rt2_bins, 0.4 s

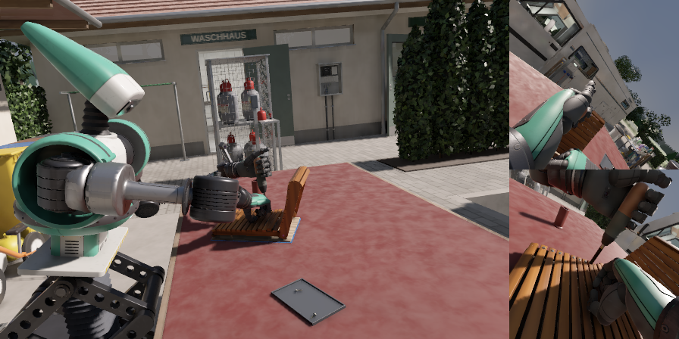R 492 208 35, 16 28 -95, 70 64 31, 0, tips 18 37 105, 18 58 109, 6 43 74, -10 40 66, -22 39 59. L 514 226 223, 5 -100 7, -98 -7 -18, 0, tips 54 -100 78, 22 -51 85, 5 -51 85, -12 -48 83, -30 -55 83. Base. Camera 361 -936 481, 11 97 -22, 99 -14 -9

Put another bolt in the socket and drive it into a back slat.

0 128 128 128 128 128 128 253 128 128 128 128 128 128 128 128 128 128 128 128 128 128 128 128 128 128 128 128 128 254 128 128 128 128 128 128 128 128 128 128 128 128 128 128 128 128 128 128
